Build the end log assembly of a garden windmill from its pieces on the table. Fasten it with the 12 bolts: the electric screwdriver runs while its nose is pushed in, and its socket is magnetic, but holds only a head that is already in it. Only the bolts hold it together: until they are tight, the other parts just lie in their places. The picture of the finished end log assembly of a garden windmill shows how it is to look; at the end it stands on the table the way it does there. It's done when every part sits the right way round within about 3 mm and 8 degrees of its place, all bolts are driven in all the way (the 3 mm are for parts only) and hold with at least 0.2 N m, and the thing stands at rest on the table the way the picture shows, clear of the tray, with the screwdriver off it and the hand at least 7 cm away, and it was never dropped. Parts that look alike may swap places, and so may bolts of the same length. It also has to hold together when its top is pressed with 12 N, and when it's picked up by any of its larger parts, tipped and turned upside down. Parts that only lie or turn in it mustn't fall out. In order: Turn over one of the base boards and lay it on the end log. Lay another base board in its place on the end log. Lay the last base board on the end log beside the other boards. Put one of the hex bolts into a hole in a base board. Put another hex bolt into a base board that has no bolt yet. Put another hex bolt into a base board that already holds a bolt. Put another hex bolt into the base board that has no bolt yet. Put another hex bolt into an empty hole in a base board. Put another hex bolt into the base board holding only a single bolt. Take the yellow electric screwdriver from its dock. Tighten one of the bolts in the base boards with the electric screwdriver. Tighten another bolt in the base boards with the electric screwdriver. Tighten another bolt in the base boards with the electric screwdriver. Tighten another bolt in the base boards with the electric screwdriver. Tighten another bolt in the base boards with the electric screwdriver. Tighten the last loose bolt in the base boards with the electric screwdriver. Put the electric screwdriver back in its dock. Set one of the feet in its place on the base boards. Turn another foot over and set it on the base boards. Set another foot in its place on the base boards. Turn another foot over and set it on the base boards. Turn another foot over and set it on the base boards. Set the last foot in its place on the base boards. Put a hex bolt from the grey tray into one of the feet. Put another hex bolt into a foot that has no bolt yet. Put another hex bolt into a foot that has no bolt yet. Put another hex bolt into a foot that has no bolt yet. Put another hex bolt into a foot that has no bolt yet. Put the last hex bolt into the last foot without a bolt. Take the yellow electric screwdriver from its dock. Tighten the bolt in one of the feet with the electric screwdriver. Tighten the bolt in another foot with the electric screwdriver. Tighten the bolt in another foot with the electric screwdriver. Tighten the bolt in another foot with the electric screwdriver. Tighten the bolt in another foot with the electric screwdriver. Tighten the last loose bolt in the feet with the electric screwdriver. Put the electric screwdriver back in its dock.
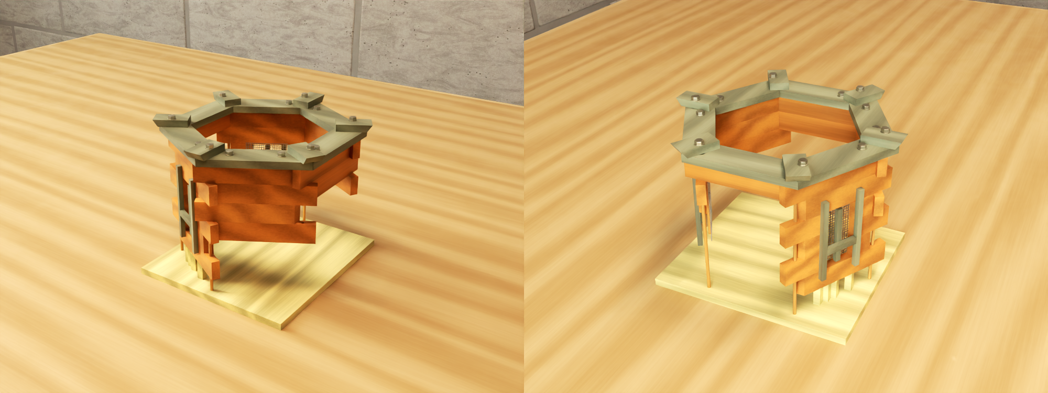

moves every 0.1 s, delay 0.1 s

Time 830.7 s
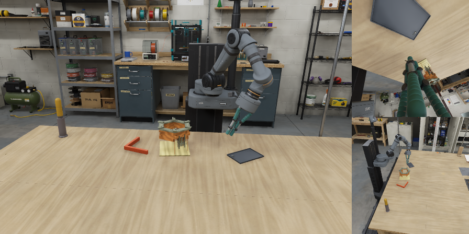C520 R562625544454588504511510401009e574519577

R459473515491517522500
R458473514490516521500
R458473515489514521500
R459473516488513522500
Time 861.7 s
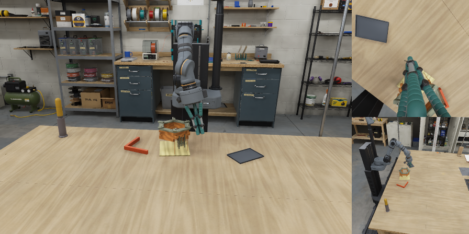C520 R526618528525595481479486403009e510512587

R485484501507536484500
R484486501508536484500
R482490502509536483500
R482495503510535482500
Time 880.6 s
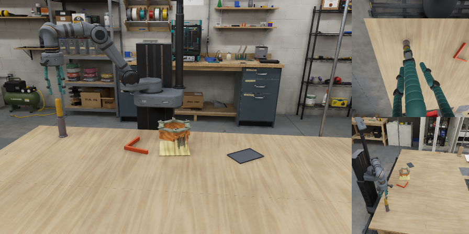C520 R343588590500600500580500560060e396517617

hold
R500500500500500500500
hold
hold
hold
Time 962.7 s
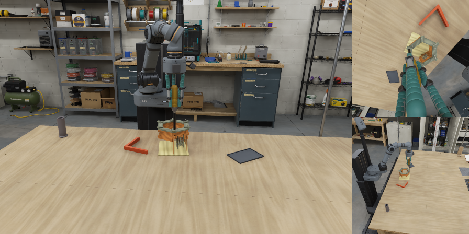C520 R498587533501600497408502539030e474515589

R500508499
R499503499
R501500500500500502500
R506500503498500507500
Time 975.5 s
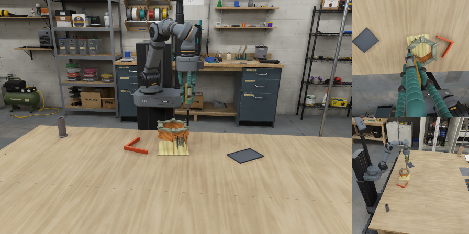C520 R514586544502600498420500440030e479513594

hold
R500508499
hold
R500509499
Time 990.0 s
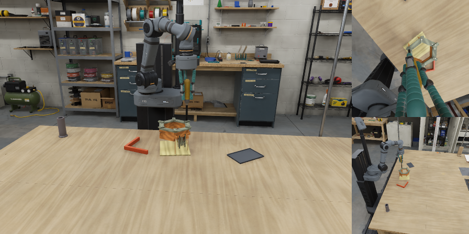C520 R513587564503600499514498401030e471508607

hold
R500508500
R500508499
hold
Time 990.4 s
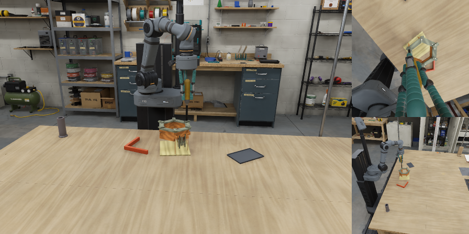C520 R513588564503600499514498401030e471508607

hold
R500508500
hold
R500508500
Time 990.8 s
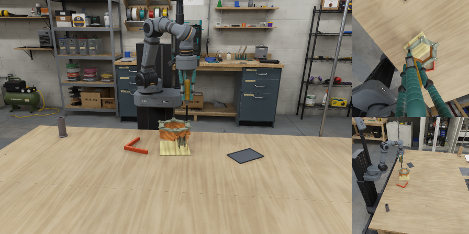C520 R513588564503600499514499401030e471508607

hold
R501508499
hold
R501507501
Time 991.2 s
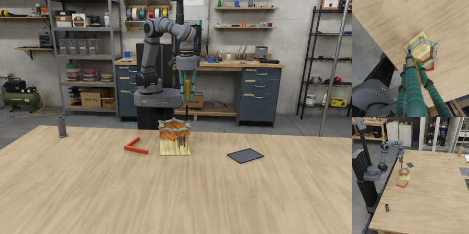C520 R513588564502600500516500401030e471509606

R501506500499502499500
hold
hold
R501506499
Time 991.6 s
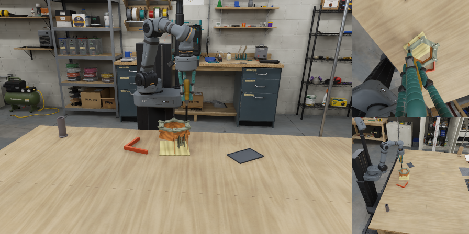C520 R513589564504600500515500401029e471509606

R501506500
R501507500
hold
hold
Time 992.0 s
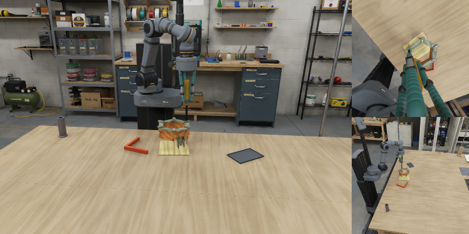C520 R513589564503600499515499401030e471508606

hold
hold
hold
R501505500
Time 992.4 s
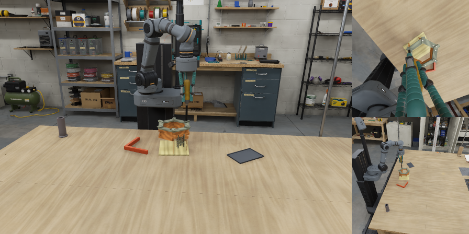C520 R513590564503600499514499401030e471508606

hold
hold
hold
hold
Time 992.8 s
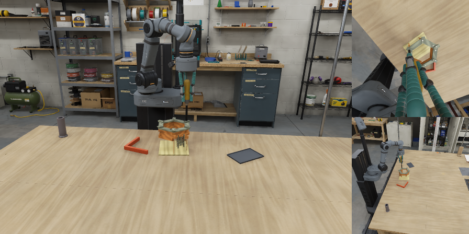C520 R513590564503600499514499401030e471508607

hold
hold
hold
hold
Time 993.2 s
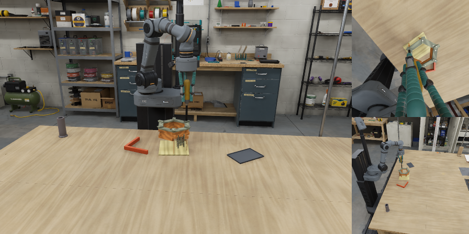C520 R513590564503600499514499401030e471508607

hold
hold
hold
hold
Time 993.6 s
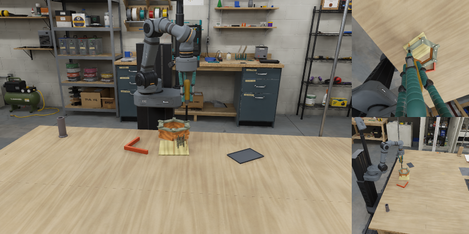C520 R513590564503600499514499401030e471508607

hold
hold
hold
hold
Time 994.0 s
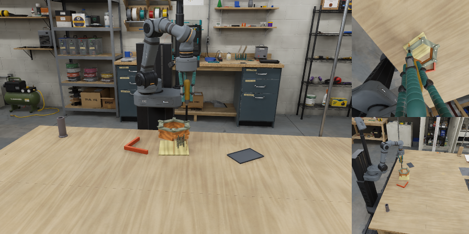C520 R513590564503600499514499401030e471508607

hold
hold
hold
hold
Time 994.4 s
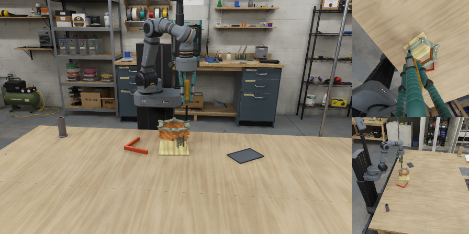C520 R513590564503600499514499401030e471508607

hold
hold
hold
hold
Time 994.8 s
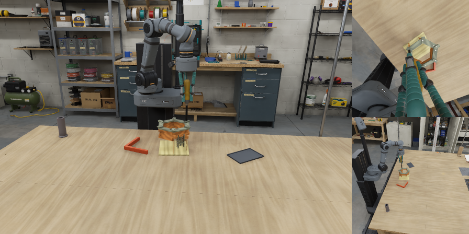C520 R513590564503600499514499401030e471508607

hold
hold
hold
hold
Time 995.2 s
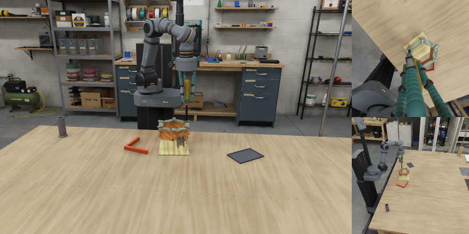C520 R513590564503600499514499401030e471508607

hold
hold
R501502500
R500499499
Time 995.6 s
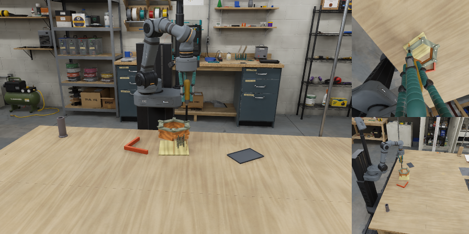C520 R513590564503600499514499401030e471508607

R496498500499500496500
R490499501498500490500
R485500502498500486500
R482502502498500485500
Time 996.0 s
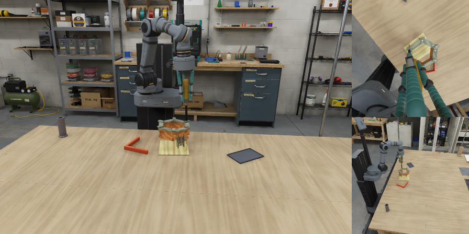C520 R511589564510600498514497401030e465507609

R483502503498500486500
R484502503499500488500
R486502502499500489500
R487503502499500490500
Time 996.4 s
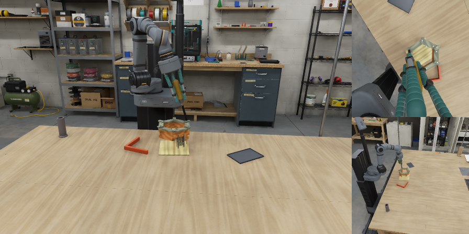C520 R504589565533594494512490401030e450506618

R491502501499500493500
R495498500
R497496500500500498500
R495496501499500497500
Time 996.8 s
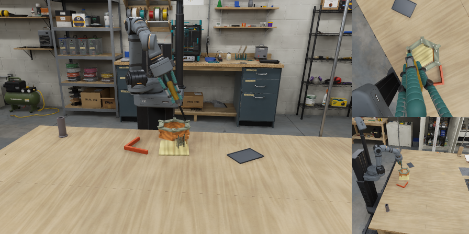C520 R500590566543590493511487401030e444506621

R487494502500502498500
R476490503502504500500
R465491504503506502500
R456495505504507503500
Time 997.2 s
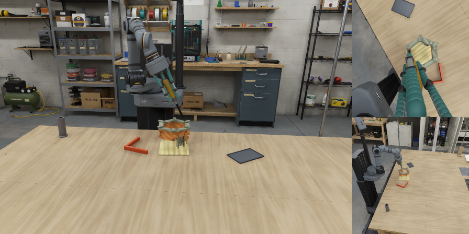C520 R494587566545589492508487401030e441506625

R451498506505508504500
R450499506505509504500
R450499506505509504500
R449499506505509504500
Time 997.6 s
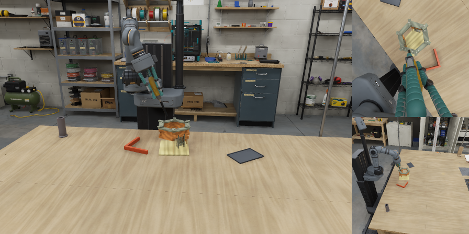C520 R474586569540591493496493400030e435506631

R449499505504509504500
R449499505504509505500
R449499506504509505500
R450499506504510504500
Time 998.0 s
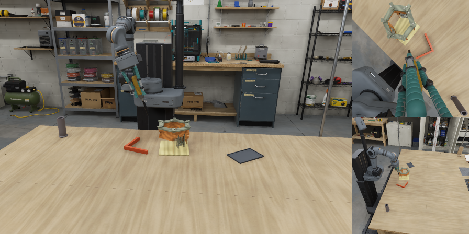C520 R452586572534594493483499401030e431506634

R450499506504510504500
R449500506504509505500
R450501505503509505500
R450501506503510504500
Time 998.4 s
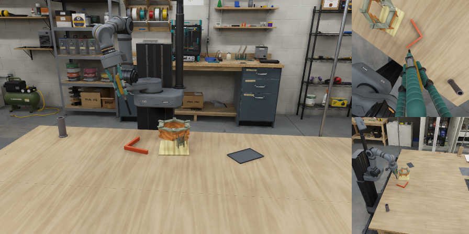C520 R430585575528596494469503405030e427506634

R450500507503510504500
R450500507502509505500
R450500506502509505500
R450499506502510505500
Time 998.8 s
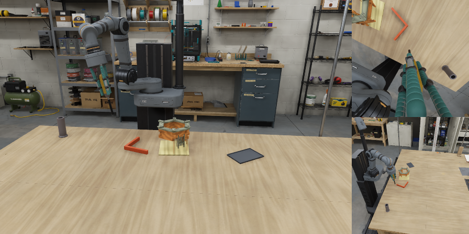C520 R409586578522597495456505410030e421507633

R450500506502510505500
R450500506502510505500
R450500506502510504500
R451501505502509504500
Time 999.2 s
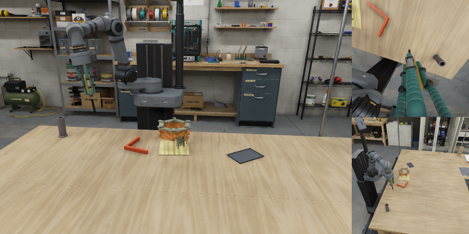C520 R387586581515599495443505418030e412508630

R451501505501509505500
R450499505501510505500
R451498505501510505500
R452501505501509505500
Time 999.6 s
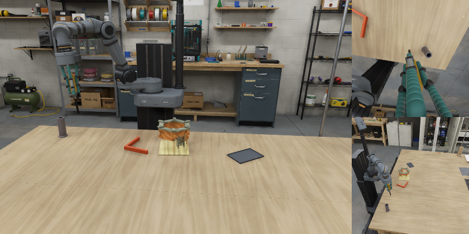C520 R365586583509600496431504427030e402512626

R458502504500508505500
R465501504500507504500
R473500504500505504500
R482501502500503502500
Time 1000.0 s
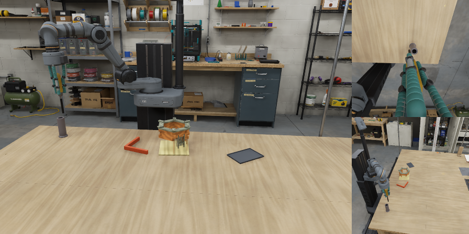C520 R346587586503600497423501437030e391518622

R490501501500502501500
hold
R499500499500500501500
hold
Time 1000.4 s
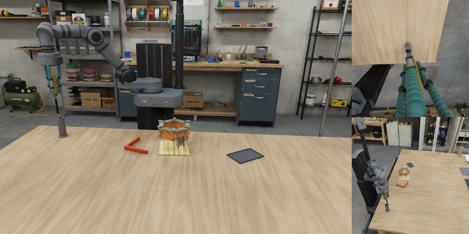C520 R341587586502600497421499439030e388520622

R501499500
hold
hold
hold
hold
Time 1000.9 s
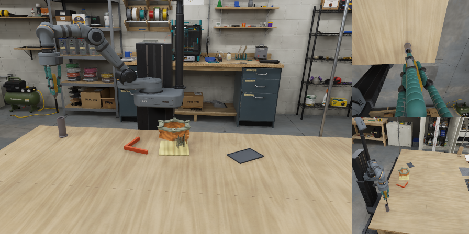C520 R341587586501600497421499439030e389520622

hold
R501502502
R502506507
R502511510
R502517509
R502523505
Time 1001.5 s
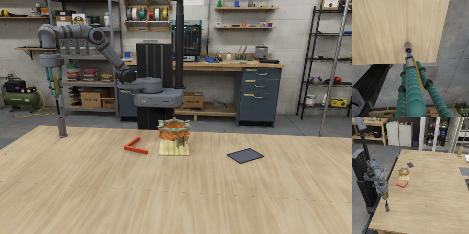C520 R342590589501600497421499439030e390518624

R501527501
R500528500
R500528500
R501527500
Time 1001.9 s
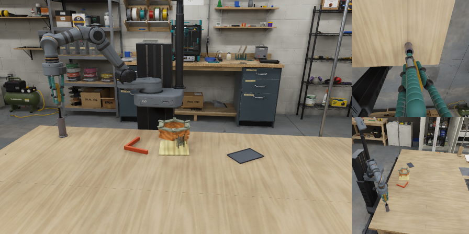C520 R342602590501600497421499439030e389519625

R501524500
R501519500
R501514500
R501509501
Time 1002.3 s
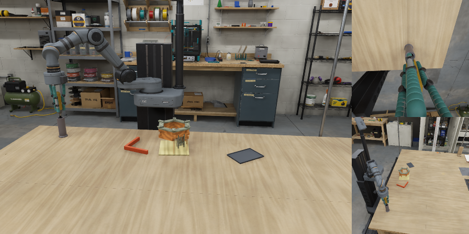C520 R342613590501600497421499439030e388520623

R501504501
R500500500
hold
hold
R500500500
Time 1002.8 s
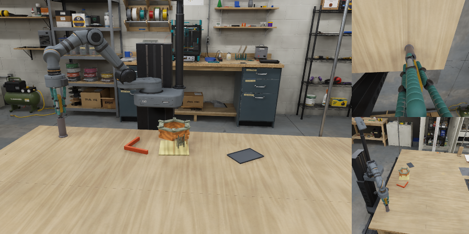C520 R343616590501600497421499439030e387520623

R499501500
R499503500
R500504500
R500504500
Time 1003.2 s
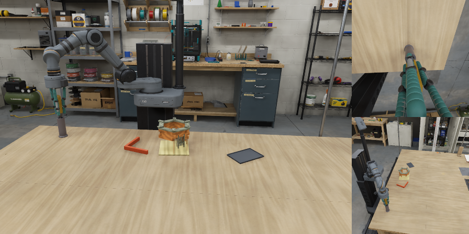C520 R342617590501600497421499439030e387521623

R500503500
R500504501
R501504501
R501503500
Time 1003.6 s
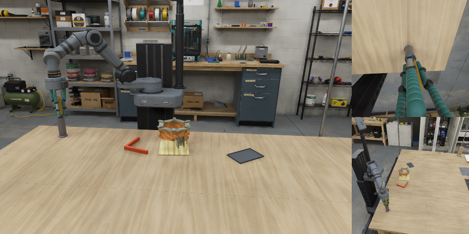C520 R342619590501600497421499439030e386521623

R500503500
R499503500
R500503500
R501503500
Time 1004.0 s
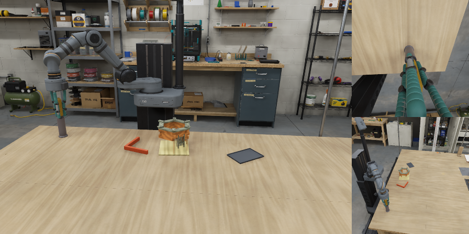C520 R342621590501600497421499439030e386522622

R501503501
R500499500
hold
hold
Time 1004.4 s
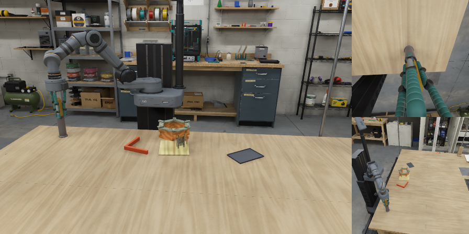C520 R342621590501600497421499439030e386522622

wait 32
R501500501500500500514
R501500501500500500512
hold
hold
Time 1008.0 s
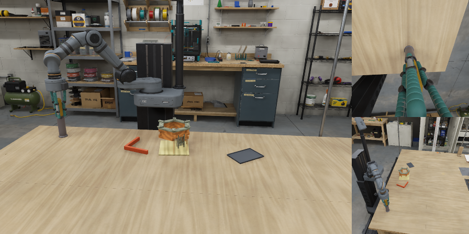C520 R342621590501600497421499439030e386522622

hold
hold
hold
hold
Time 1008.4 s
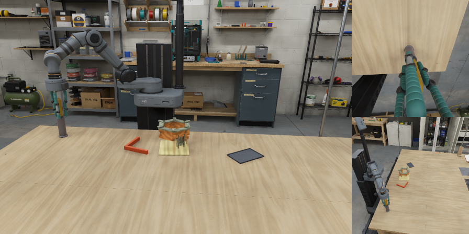C520 R342621590501600497421499439042e386522622

R500500500500500500513
hold
hold
hold
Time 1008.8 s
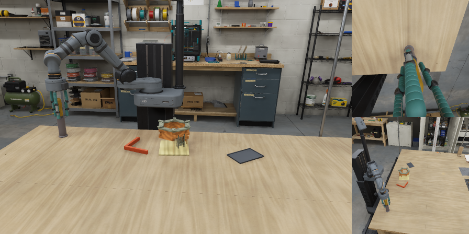C520 R342621590501600497421499439055e386522622

R500496500500500500506
R500489500
R500480501
R500473500
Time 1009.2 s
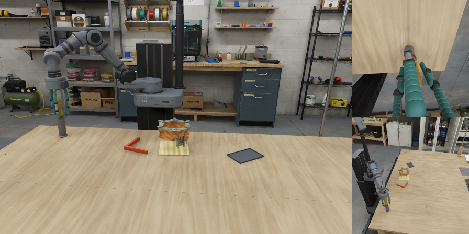C520 R342617590501600497420499439060e386521623

R500467500
R500463499
R500462499
R501463499
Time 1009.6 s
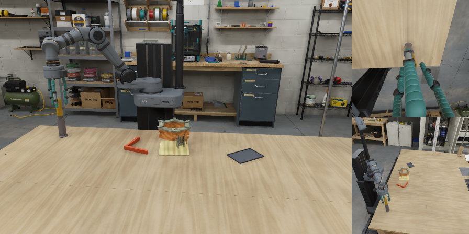C520 R342602590500600497421498439060e390518625

R501469500
R500477500
R499482500
R499483500
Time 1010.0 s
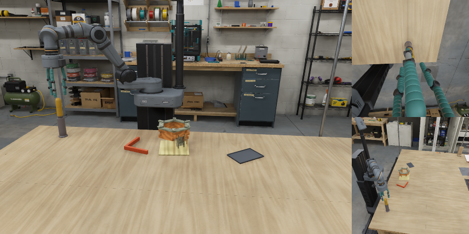C520 R342590590500600497421498439060e391517625

R499485500
R500488501
R500493501
hold
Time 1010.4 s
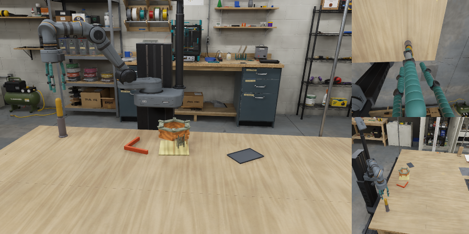C520 R342584590501600497421499439060e391518624

hold
hold
hold
hold
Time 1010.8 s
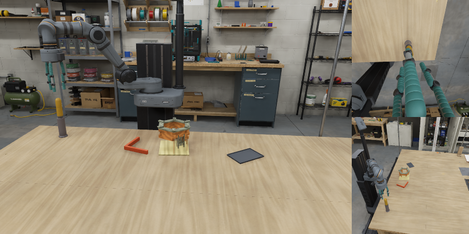C520 R342583590501600497421499439060e390518624

hold
hold
hold
hold
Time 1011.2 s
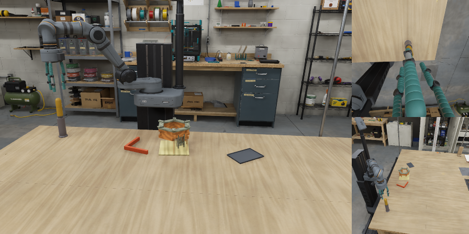C520 R342583590501600497421499439060e390518624

done
